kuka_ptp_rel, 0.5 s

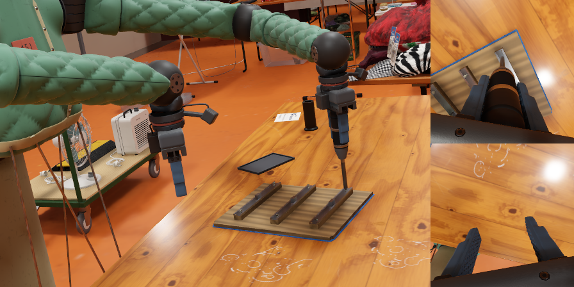R joints 95 54 -112 126 -100 74 44, 599 -213 201, 0 0 -100, 50 -87 0, 60. L joints 72 39 -82 92 75 -87 92, 836 184 166, 0 1 -100, 64 -77 -1, 35. Torso joints 757. Camera 1190 -1274 635, -41 87 -29, 91 38 -15

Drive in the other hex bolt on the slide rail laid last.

L: PTP_REL {A1 -0.05, A2 0.02, A3 -0.01, A4 0.01, A5 -0.03, A6 0.04, A7 0.00}
L: GRIP(25.2)
